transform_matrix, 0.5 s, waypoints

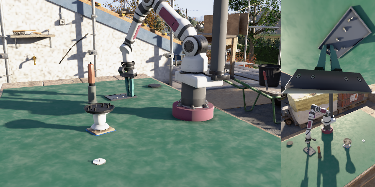R 151 -383 16, -9 -8 -99, 67 -74 0, 11. Camera 615 1044 391, -33 -91 -24, -94 34 -1
matrix: 0.737 0.670 -0.088 0.151 0.664 -0.743 -0.084 -0.383 -0.122 0.003 -0.992 0.016; gripper: 0.011

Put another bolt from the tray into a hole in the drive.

matrix: 0.738 0.669 -0.088 0.151 0.664 -0.743 -0.085 -0.383 -0.122 0.004 -0.992 0.017; gripper: 0.000
